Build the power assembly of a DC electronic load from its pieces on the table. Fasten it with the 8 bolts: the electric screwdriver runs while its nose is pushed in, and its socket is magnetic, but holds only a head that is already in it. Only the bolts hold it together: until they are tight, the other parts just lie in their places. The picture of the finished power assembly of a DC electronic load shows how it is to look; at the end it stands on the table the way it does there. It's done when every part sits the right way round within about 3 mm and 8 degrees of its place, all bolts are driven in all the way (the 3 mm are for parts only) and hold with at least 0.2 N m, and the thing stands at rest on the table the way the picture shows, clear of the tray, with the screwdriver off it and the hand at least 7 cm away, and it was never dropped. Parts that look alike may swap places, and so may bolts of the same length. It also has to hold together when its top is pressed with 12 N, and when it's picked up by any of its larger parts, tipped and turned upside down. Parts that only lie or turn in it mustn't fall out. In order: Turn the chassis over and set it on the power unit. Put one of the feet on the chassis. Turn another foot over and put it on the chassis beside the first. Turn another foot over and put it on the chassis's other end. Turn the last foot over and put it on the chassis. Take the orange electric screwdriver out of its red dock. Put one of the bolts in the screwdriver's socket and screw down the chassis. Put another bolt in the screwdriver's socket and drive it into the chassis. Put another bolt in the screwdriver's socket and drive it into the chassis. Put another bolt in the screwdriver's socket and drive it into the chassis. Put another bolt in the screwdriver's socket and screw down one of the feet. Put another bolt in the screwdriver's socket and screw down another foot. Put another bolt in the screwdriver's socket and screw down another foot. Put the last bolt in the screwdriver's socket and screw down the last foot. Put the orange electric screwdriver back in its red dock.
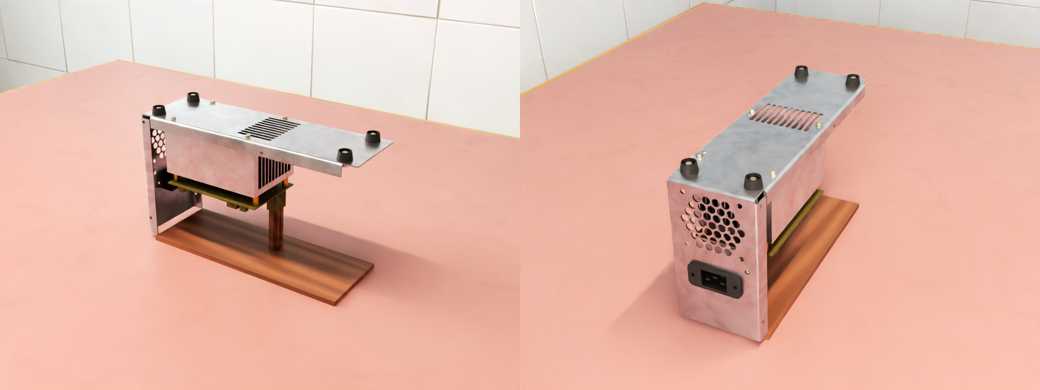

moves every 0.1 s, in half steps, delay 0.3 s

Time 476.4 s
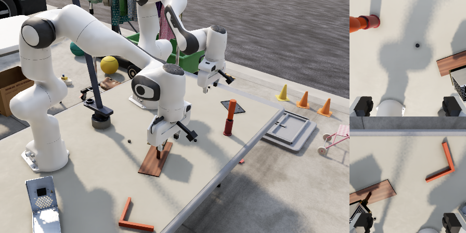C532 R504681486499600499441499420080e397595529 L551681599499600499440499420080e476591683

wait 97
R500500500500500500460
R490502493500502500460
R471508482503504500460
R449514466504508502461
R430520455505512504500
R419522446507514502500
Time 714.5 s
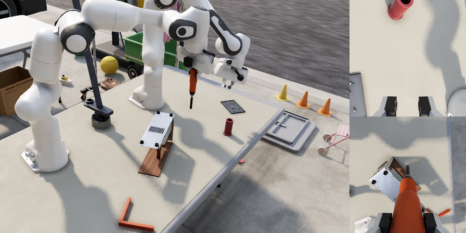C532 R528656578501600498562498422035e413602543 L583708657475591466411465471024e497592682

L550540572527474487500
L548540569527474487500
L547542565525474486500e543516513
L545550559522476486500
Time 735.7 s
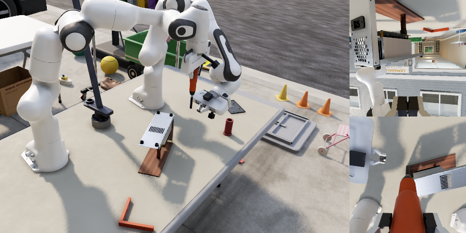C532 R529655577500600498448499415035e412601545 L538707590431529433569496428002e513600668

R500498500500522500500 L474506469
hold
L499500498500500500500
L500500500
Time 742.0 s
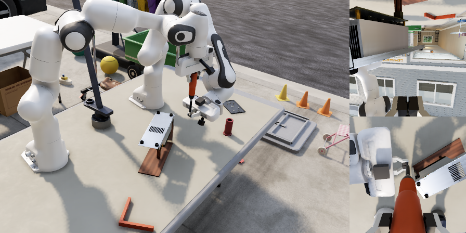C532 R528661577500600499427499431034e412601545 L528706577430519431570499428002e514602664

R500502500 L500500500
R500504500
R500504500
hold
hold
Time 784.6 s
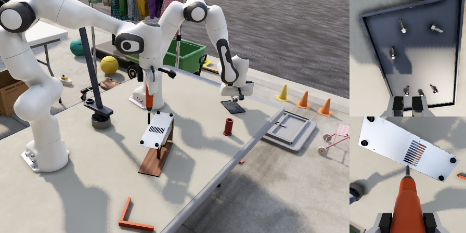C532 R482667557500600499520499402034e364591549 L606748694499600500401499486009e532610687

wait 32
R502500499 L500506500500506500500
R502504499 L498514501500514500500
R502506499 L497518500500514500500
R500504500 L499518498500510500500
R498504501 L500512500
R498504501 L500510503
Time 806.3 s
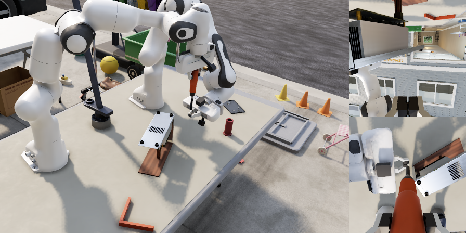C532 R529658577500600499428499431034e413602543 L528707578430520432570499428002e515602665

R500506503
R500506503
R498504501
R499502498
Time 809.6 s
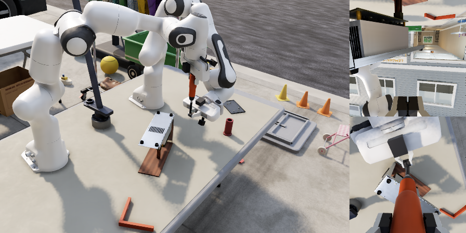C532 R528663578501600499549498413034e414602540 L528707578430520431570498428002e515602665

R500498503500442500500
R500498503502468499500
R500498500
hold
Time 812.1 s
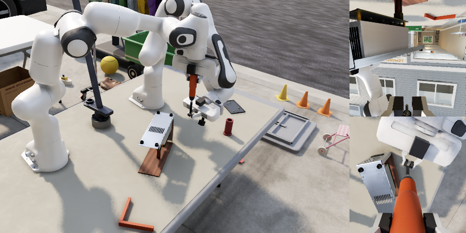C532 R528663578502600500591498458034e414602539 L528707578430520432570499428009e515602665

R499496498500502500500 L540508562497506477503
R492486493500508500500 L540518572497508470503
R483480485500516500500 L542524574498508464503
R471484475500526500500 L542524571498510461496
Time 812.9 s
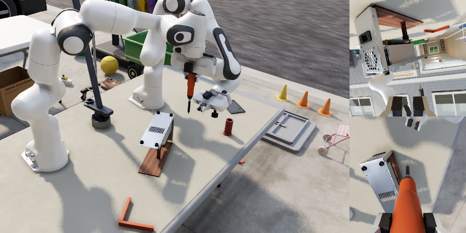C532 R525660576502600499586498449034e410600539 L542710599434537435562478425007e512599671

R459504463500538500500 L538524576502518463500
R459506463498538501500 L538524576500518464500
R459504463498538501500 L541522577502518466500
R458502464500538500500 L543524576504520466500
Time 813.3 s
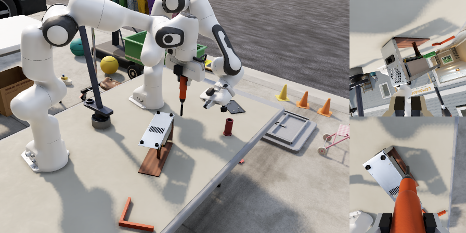C532 R516661568502600500568498427034e399595541 L551715614440554441546463419007e510598674

R459502463500538500500 L543524576504520466500
R459502463501536502500 L544526574504522466500
R462506466500534503500 L546526573504522466500
R473516475498526501500 L545526572506524468500
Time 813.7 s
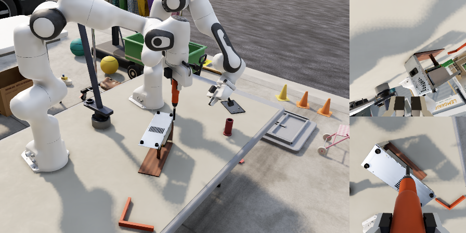C532 R508662560502600499545498411034e389592545 L559720630447568449524454414007e509597677

R486526485498514501500 L543526576508524468500
R494520492 L544526577508524468500
L544524577508526471500
L544522577509526473500
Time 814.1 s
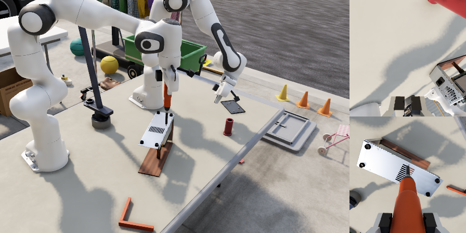C532 R501664554501600499522499403034e381591547 L569725646457580458499454411007e510597679

L543522576511526471500
L544520577511528471500
L543522576512528473500
L542522578513528475500
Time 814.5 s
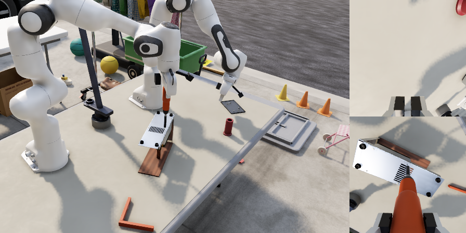C532 R500667552500600499520499402034e381591547 L577730662469590470473461412007e513598681

L540524578513528475500e520510520
L538522579515528476500
L540520575516528478500
R500498500500502500500 L539530568515528481500
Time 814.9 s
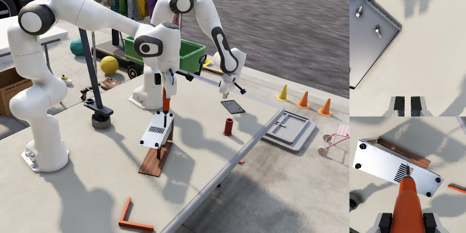C532 R500667552500600499521499402034e382591547 L586734678481597482449475417007e516599684

L535540559514524482500
L521548537509514488500
L509544518505506494500
L502530506
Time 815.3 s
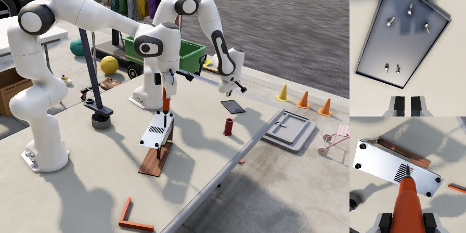C532 R500667552501600499520499402034e381591547 L595739694494600495431492428007e522603687

hold
hold
hold
hold
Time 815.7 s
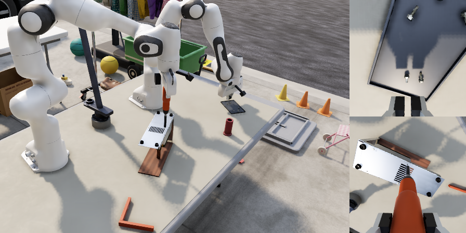C532 R500667553501600499520499402034e381591547 L597748699499600500426499433007e529608689

hold
hold
hold
hold
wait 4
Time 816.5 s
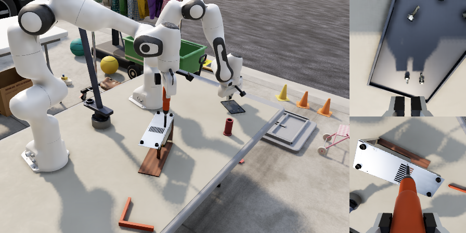C532 R500667553501600499520499402034e382591547 L597748699500600500426500433007e529608689

hold
hold
hold
hold
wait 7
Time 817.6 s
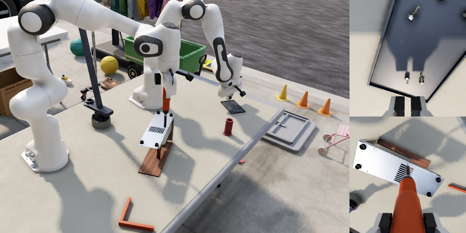C532 R500667553501600499520499402034e381591547 L597748699500600500426500433007e529608689

hold
hold
hold
hold
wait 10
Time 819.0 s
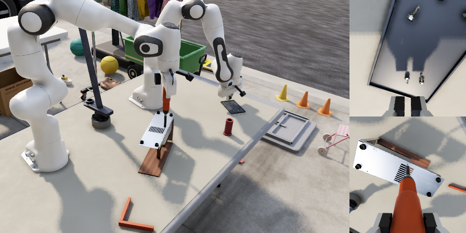C532 R500667553501600499520499402034e381591547 L597748699500600500426500433007e529608689

hold
R500500500 L500506500500498500500
R501504502 L500514500500496500500
R501506502 L500520500
R501504502 L500518500
R500504500 L499514498
R498506501 L499510498
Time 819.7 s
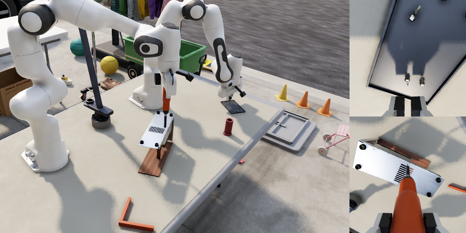C532 R500667553501600499520499402034e382591547 L597749699499600500427499432007e530608689

L500506500
R500502500 L500506500
R502502499 L501504502
R500504500 L500504500
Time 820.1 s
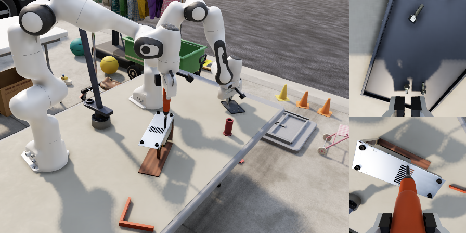C532 R500669553501600499520499402034e382591547 L597752699500600500427500432007e532610689

R501502502 L501504502
R501500502 L500504500
R501500502 L500504500
R500502500502500499500
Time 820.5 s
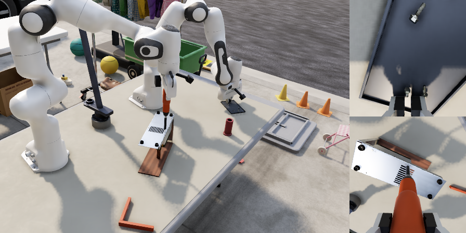C532 R500670553500600499520499402034e382591547 L597753699499600500427500432007e533611689

L500502500
L500502500
hold
L500502500
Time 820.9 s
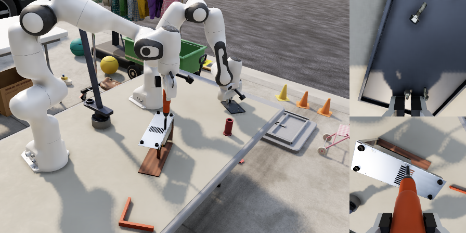C532 R500670553501600499520498402034e383591547 L597754699499600500427499432007e533611689

L500502500500500500493
hold
hold
hold
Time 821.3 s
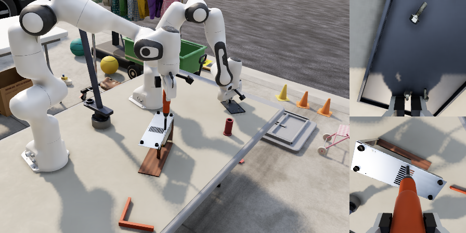C532 R500671553501600499520499402034e383591547 L597754699500600500427500432007e534612689

hold
hold
hold
hold
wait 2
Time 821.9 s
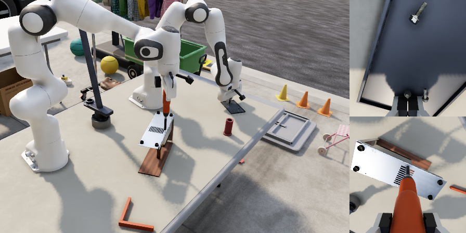C532 R500671553501600499520499402034e383591547 L597754699499600500427499432001e534612689

L500498500
L500492500
L500486500
R500498500502500499500 L500478497
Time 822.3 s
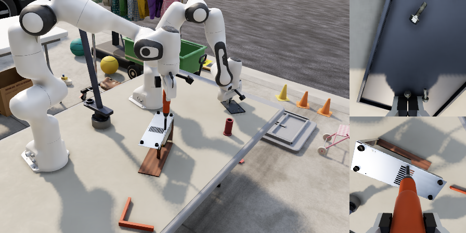C532 R500671553501600499520499402034e383591547 L597754699499600500427499432001e534612689

L500478497
L500486497
L500496500
hold
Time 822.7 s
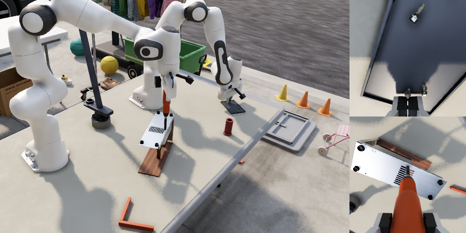C532 R500671553501600499520499402034e382591547 L597752699500600500427500432001e532610689

hold
hold
hold
hold
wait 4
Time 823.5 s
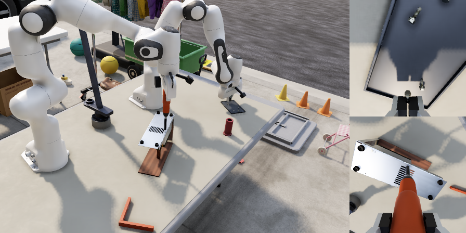C532 R500671553501600499520499402034e382591547 L597750699499600500427499432002e531609688

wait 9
R501498502 L498492497498500501500
L495474486497504502500
R501500502 L491454469492510506500
R501502502 L486440445487520513500
R500504500 L477434427482526516500
R498504501 L474430417481528517500
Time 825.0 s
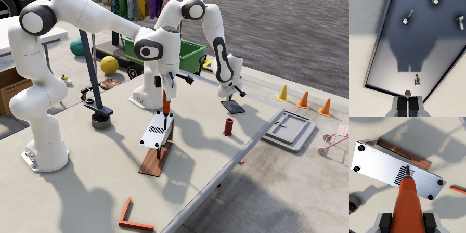C532 R500671553501600499520499402034e383591547 L597746697498600498426498433002e529608688

R498504501 L473432412479528516500
R501508502 L470434412477528515500
R501510502 L469440413477528515500
R500510500 L470448415475528514500
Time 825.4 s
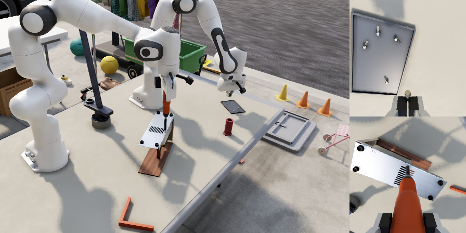C532 R500671553501600499520498402034e383591547 L592733682487598488416482449002e518601687

R500510500 L468458416473528513500
R500510500 L467466417471528512500
L465472418471526512500
L465478418471526512500
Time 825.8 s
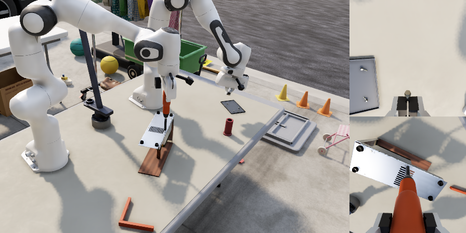C532 R500672553501600498520498402034e383592547 L586722664474593476410468471002e510596684

L465486421470524510500
R501510502 L460492422469524509500
L459496423468524507500
L459496423468522507500
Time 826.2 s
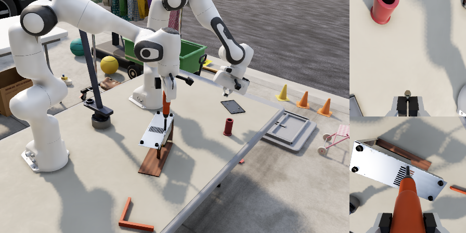C532 R500672553500600498520498402034e383592547 L579716648461585464410457496002e508596682

L457496424468522507500
L457498427466520506500
L455498428465520504500
L454496430464518505500
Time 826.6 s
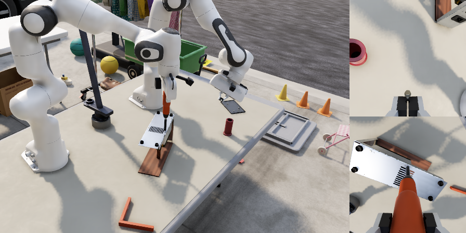C532 R500672553500600498520498402034e383592546 L571715632451574454413455521002e510597680

L454494430464518505500
R500508500 L453490432465516504500
L451486432464514502500
R498510501 L446484433463512501500
